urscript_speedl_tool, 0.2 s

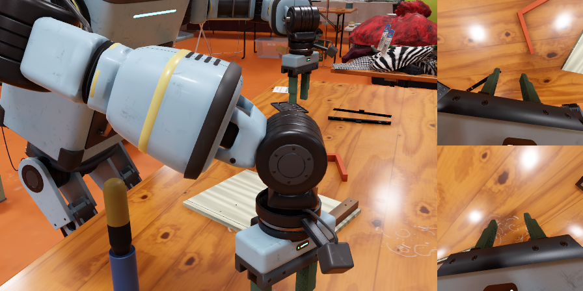R 72 374 401, 1 100 0, -81 1 -59, 58. L 217 314 1147, 0 100 0, -69 0 -72, 44. Base. Camera 471, -1 37 93, 100 2 0

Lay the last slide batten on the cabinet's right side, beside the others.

speedl(in_tool([0.007, 0.224, 0.018, -0.04, -0.01, -0.78]), a=5) # right
rq_move(121) # right
speedl(in_tool([0.000, 0.000, 0.000, 0.00, 0.00, 0.00]), a=5) # left
rq_move(154) # left
set_base([0.000, 0.000, 0.00])
